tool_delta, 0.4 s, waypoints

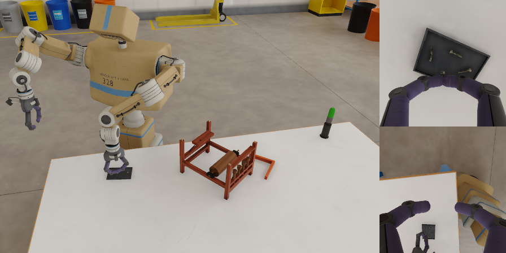R -679 759 1117, 1 100 1, -6 -1 100, 35, tips 0 -27 130, 0 25 131. L -335 981 1049, 0 100 0, 88 0 47, 0, tips 0 7 129, 0 -6 130. Base. Camera 1006, 0 56 83, 100 -1 0

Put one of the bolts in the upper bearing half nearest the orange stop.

R500500500501500499501i500500500 L499504468516509487500t500498499i500504498
